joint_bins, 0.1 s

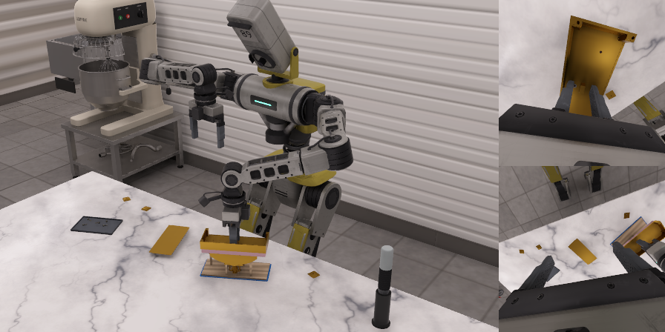R joints 109 21 -83 108 -69 97 -91, 341 -28 322, 0 0 -100, 0 100 0, 110. L joints 88 45 -102 95 -92 77 -4, 468 214 108, 0 0 -100, -82 -58 0, 30. Torso joints 398. Base. Camera 1530 1322 1031, -65 -64 -41, -70 72 -2

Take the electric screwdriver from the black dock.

128 128 128 128 128 128 128 255 129 128 129 128 129 129 128 71 128 128 128 128
